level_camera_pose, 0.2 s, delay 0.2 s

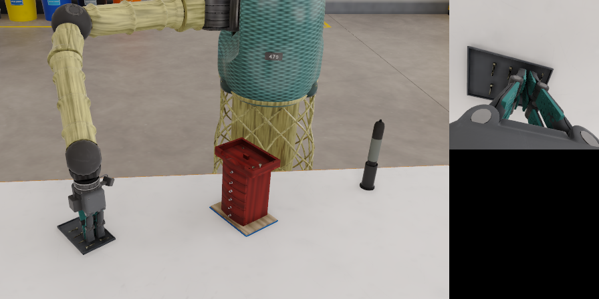R -327 834 1029, 0 100 0, 65 0 -76, 6. Base. Camera 854, 1 49 87, 100 -3 0
R418708507500600500565500424006 B500500500

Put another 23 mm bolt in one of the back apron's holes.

R419707507500600500565500424000
